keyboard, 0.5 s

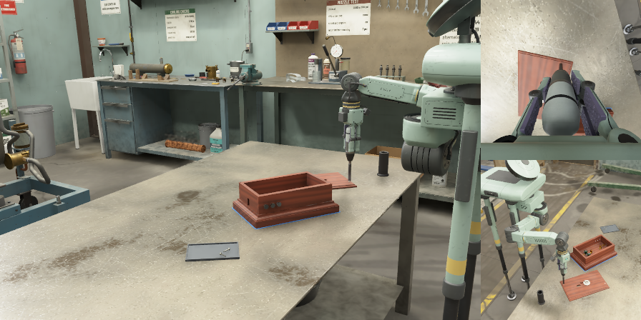R 412 440 1732, 0 100 0, 38 0 -92, 35. Base. Camera 1359, -1 27 96, 100 3 0

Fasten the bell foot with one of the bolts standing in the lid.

> f8 w1 x10
